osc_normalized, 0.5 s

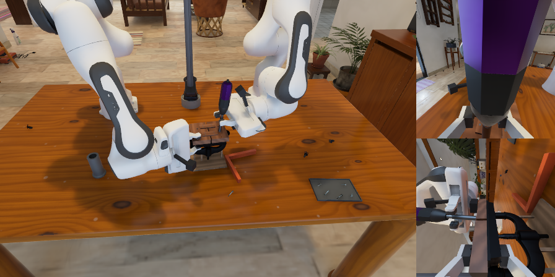R 473 18 133, -40 92 0, 0 0 -100, 34. L 443 98 207, 28 -96 -3, -96 -28 7, 30. Camera 1118 3 669, -78 6 -63, 7 100 1

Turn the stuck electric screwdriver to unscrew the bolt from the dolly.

[0.000, 0.000, 0.000, 0.000, 0.000, 0.000, 0.97, 0.002, 0.020, -0.004, -0.081, -0.072, -0.790, 0.26]
